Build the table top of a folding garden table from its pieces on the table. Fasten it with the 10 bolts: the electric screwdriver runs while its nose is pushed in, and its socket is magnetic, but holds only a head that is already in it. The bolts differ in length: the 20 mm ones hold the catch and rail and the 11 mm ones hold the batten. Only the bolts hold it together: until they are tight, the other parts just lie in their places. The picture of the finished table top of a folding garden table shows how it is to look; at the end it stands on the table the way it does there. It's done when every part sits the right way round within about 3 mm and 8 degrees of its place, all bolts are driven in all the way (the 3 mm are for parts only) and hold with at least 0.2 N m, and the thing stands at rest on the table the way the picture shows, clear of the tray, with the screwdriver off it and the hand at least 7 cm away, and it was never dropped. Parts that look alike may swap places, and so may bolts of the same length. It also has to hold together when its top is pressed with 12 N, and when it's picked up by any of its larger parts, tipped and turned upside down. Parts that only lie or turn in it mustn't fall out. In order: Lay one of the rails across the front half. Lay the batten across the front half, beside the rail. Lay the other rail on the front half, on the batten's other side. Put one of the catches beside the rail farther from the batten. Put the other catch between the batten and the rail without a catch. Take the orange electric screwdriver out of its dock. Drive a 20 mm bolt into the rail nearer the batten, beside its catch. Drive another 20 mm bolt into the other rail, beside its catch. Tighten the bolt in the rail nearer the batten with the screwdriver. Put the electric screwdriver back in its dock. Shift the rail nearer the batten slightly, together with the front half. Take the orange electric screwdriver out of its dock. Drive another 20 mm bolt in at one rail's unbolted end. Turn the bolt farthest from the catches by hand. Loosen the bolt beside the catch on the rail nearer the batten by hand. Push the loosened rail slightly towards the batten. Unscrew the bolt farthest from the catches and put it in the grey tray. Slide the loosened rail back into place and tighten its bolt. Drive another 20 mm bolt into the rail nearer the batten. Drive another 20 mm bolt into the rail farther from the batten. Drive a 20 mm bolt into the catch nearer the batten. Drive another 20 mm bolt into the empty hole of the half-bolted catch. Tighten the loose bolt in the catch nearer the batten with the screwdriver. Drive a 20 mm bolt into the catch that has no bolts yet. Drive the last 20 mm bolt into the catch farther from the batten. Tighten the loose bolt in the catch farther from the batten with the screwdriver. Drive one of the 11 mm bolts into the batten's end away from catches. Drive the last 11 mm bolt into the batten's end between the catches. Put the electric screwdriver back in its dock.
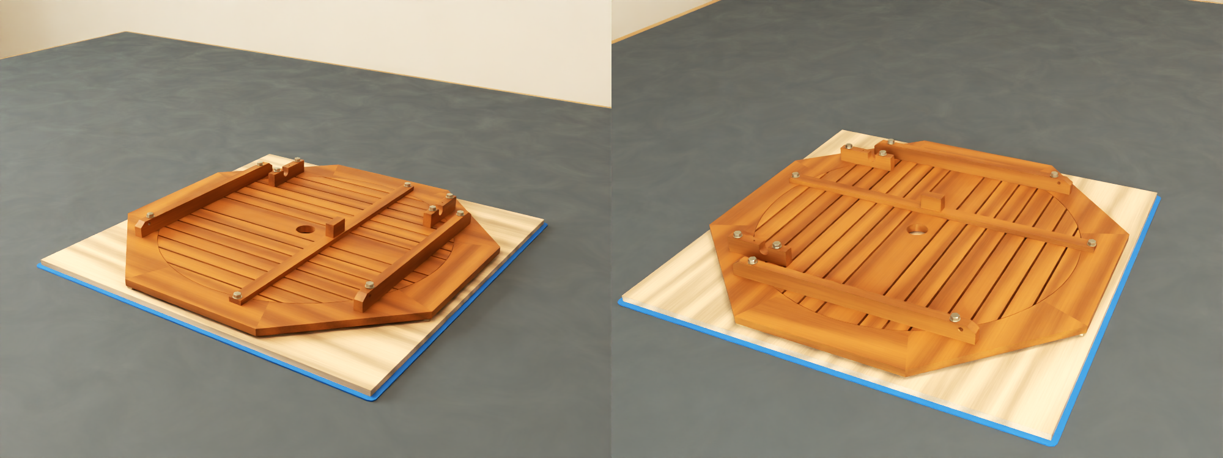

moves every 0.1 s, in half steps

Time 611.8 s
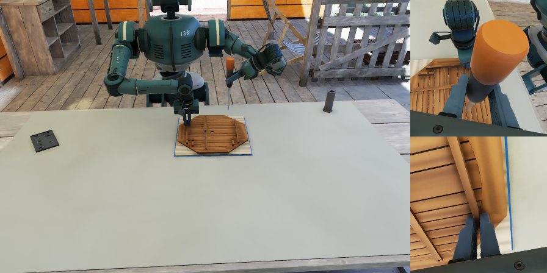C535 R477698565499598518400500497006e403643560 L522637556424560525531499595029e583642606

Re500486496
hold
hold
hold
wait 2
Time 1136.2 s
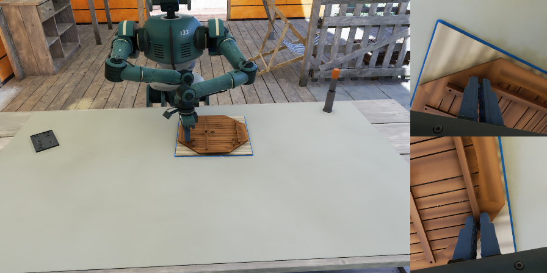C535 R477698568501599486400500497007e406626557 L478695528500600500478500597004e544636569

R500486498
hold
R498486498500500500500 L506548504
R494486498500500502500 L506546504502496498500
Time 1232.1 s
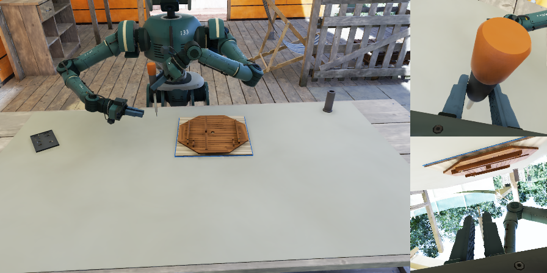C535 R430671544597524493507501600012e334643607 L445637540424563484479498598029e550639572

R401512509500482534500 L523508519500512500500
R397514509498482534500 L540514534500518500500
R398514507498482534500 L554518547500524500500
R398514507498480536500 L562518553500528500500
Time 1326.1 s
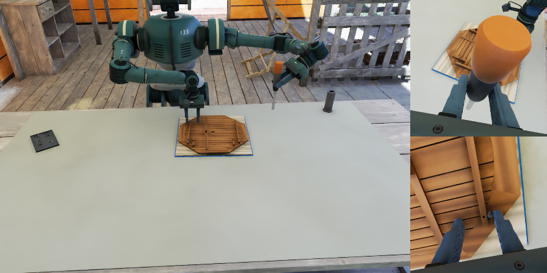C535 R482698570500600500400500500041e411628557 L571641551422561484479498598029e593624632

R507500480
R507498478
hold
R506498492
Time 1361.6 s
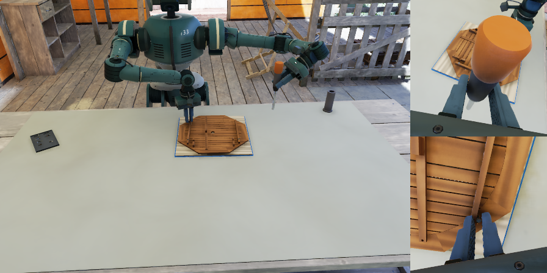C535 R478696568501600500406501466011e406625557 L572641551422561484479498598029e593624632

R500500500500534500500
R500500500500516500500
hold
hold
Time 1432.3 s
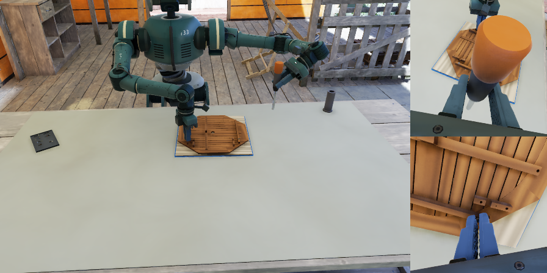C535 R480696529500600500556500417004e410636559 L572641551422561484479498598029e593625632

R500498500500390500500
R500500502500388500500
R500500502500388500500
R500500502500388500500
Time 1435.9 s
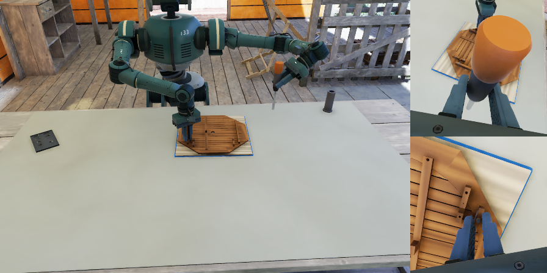C535 R479696529500600500410500456011e410628557 L572641551422561484479498598029e593625632

R500500500500606500500
R500498500500610500500
R500498500500612500500
R500500500500612500500
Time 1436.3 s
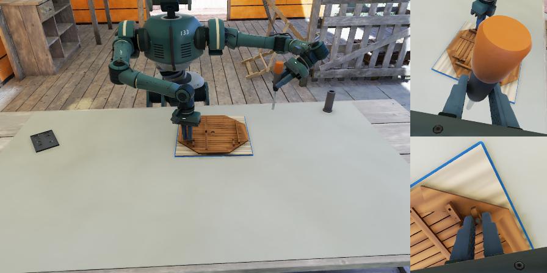C535 R478695529500600499407500537011e410629557 L572641551422561484479498598029e593625632

R500500500500612500500e500512502
R502500500500610500500
R500500500500610500500
R500500500500612500500
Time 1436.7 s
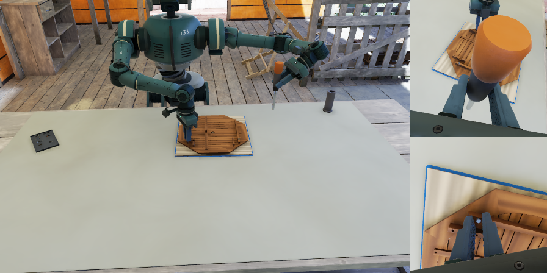C535 R479695530499600500465500594011e410631558 L572641551422561484479498598029e593624632

R500500500500612500500
R500500500500610500500
R500500500500610500500
R500500502500612500500
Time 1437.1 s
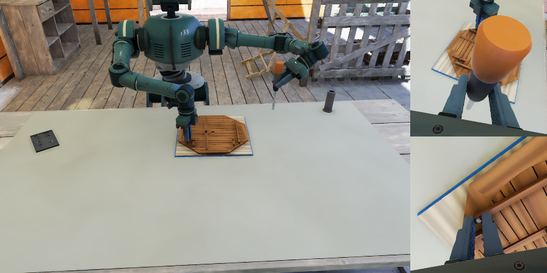C535 R479695530500600500546500589011e410632558 L572641551422561484479498598029e593624632

R498500502500612500500
R498500500500612500500
R500500498500610500500
R500500500500610500500
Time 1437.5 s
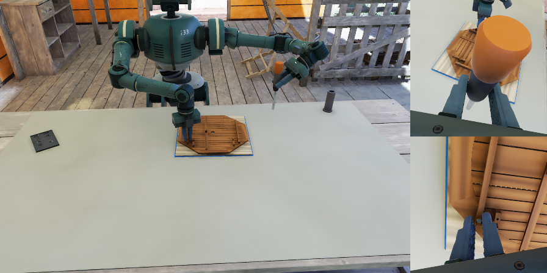C535 R480695530500600500597500525011e410633558 L572641551422561484479498598029e593624632

R500500502500612500500
R498500500500612500500
R498500500500610500500
R500500500500610500500
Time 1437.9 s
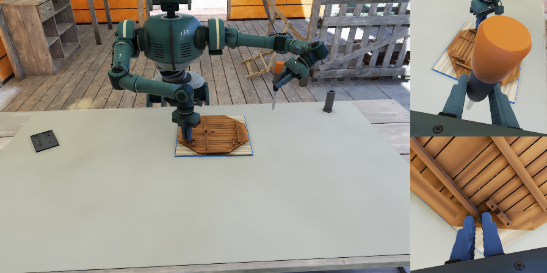C535 R480695530501600500583500445011e409635559 L572641551422561484479498598029e593624632

R502500500500612500500
R502500500500606500500
R500502500502570500500
R500500500500526500488
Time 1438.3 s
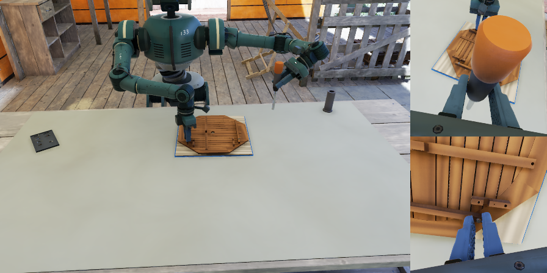C535 R480696529501600500535500406011e410637559 L572641551422561484479498598029e593624632

R500500500500504500500
hold
hold
R500500500500494500500
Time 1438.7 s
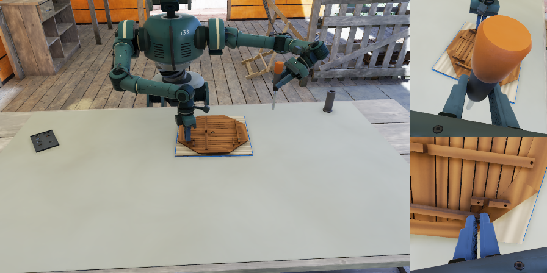C535 R480696529501600500535500406006e410637559 L572641551422561484479498598029e593624632

R498500500500458500500
R498500500500416500500
R498500500500394500500
R498500500498390500500
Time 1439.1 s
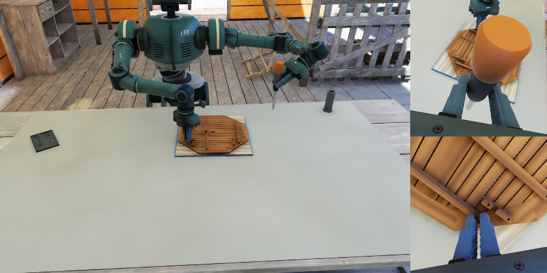C535 R480696529501600501584500445006e410635559 L572641551422561484479498598029e593624632

R498500500498388500500
R498500500500388502500
R498500500500390502500
R498500500500390500500
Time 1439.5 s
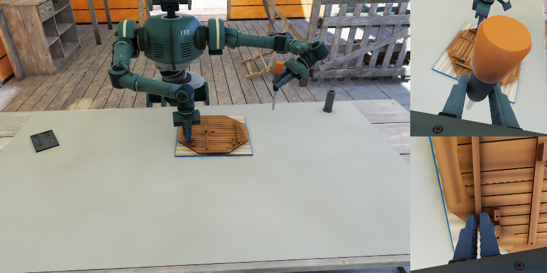C535 R480696530500600500597500525006e410633558 L572641551422561484479498598029e593624632

R498498500500388500500
R498498500500388500500
R498498500500388502500
R498498500500390500500
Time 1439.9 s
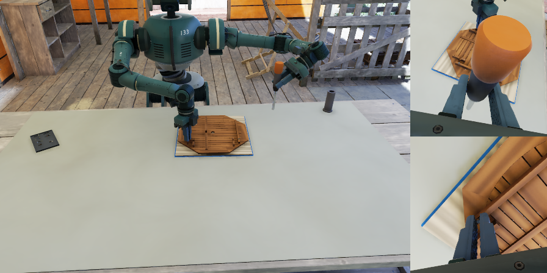C535 R479696530499600500546500589006e410632558 L572641551422561484479498598029e593624632

R498498500500390500500
R498498500500388500500
R498498500500388502500
R498498502500390502500
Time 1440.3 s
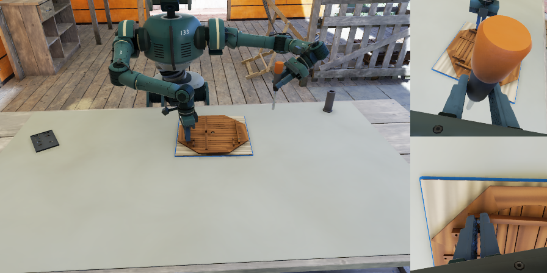C535 R479696530499600500465500594006e410630558 L572641551422561484479498598029e593624632

R498498502500390500500
R498498500500388500500
R500498500500388502500
R500498500500388502500
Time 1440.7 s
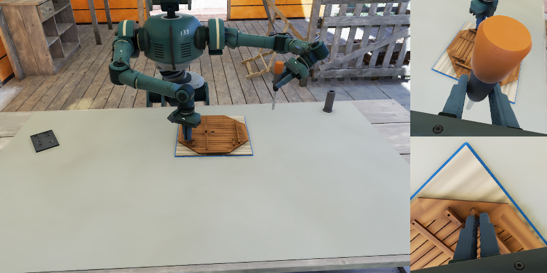C535 R478696529500600499407500536006e410629558 L572641551422561484479498598029e593624632

R500498500500388500500
R498498500500390500500
R498498500500390500500
R498498500500394500500
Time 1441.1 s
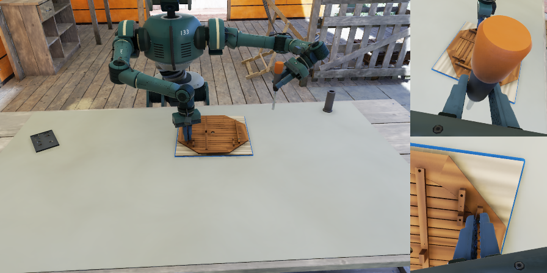C535 R479696529501600500410500456006e410628557 L572641551422561484479498598029e593624632

R498498500500430500500
R498498500498474502500
hold
R498498500500500502500
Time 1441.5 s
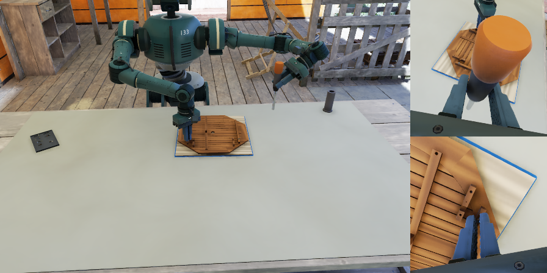C535 R479696529500600499422500438006e410628557 L572641551422561484479498598029e593624632

hold
hold
hold
hold
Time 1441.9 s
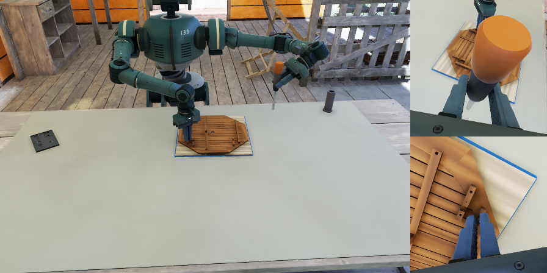C535 R479696529500600500422500437006e411628557 L572641551422561484479498598029e593624632

R498498500500502500514
R498498500500502500506
hold
hold
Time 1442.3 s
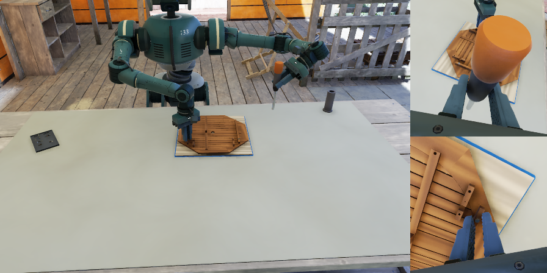C535 R479695529500600500422500438012e410628557 L572641551422561484479498598029e593624632

R502500502500514500500
R500500502500556500500
R500500500500592500500
R500500500500608500500
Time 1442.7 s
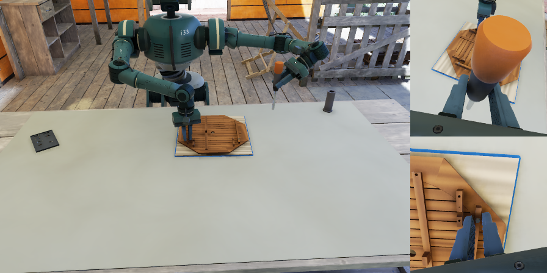C535 R478695529500600499402500481012e410628557 L572641551422561484479498598029e593624632

R502500500500612500500
R502500500500612500500
R500500500500610500500
R500500502500610500500
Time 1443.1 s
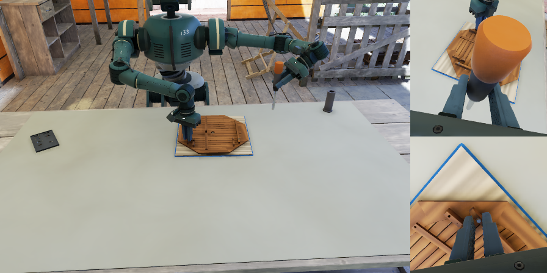C535 R478695530499600500420500560012e411629557 L572641551422561484479498598029e593624632

R498500500500612500500e498512502
R498500500500612500500
R498500500500612500500
R500500500500610500500
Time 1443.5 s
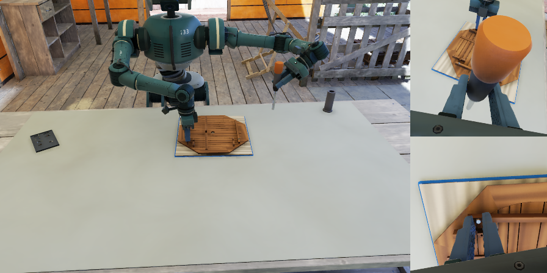C535 R479695530499600500492500600012e410631558 L572641551422561484479498598029e593624632

R500500500500610500500
R500500500500612500500
R500500500500612500500
R500500500500612500500
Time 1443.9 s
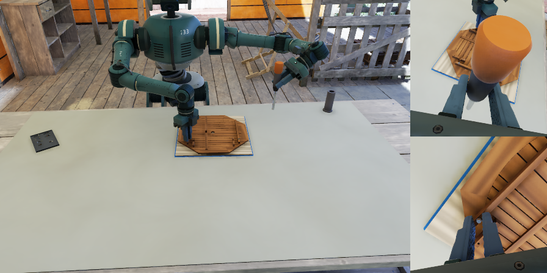C535 R479695530500600501569500573012e410632558 L572641551422561484479498598029e593624632

R500500500500610500500
R500500500500610500500
R500500500500612500500
R500500502500612500500
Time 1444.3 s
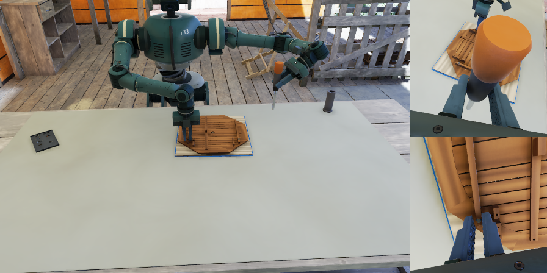C535 R480695530500600500600500497012e410634558 L572641551422561484479498598029e593624632

R500500502500610500500
R500500500500610500500
R500500498500612502500
R500500498500612500500
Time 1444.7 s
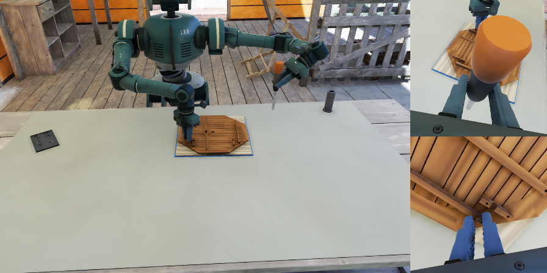C535 R480695529500600500565500424012e410635559 L572641551422561484479498598029e593624632

R500500500500598500500
R498500502500556500500
R500500500500516500488
R500500500
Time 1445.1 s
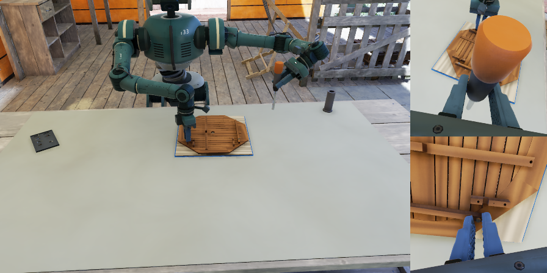C535 R480696529500600500535500406007e410637559 L572641551422561484479498598029e593624632

hold
R500500500500500500500
R500500500500486500500
R502500500500444500500
